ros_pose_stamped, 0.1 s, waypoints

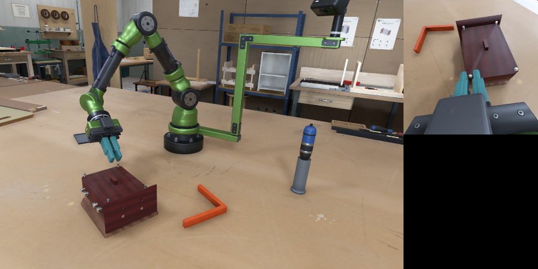R 387 -18 102, 35 73 -59, 92 -39 8, 11. Camera 928 512 450, -85 -39 -35, -44 90 5
pose: {position: {x: 0.3872, y: -0.0179, z: 0.1020}, orientation: {x: -0.733, y: -0.507, z: -0.396, w: 0.222}}
gripper: {position: 0.0111}

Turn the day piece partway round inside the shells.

pose: {position: {x: 0.3919, y: -0.0256, z: 0.1179}, orientation: {x: -0.735, y: -0.506, z: -0.393, w: 0.224}}
gripper: {position: 0.0141}
